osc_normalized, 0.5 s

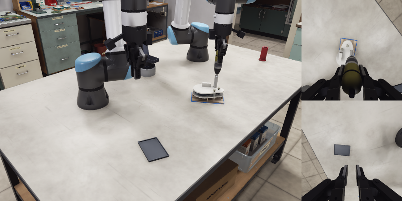R 428 -471 291, 1 -1 -100, -95 30 -1, 18. L 460 -4 226, 1 2 -100, 70 -71 -1, 33. Camera 1019 -997 628, -61 62 -50, 71 70 0

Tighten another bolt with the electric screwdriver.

[0.000, 0.001, 0.000, 0.000, 0.000, 0.000, 0.57, -0.002, 0.008, -0.091, -0.020, 0.000, 0.000, 0.46]
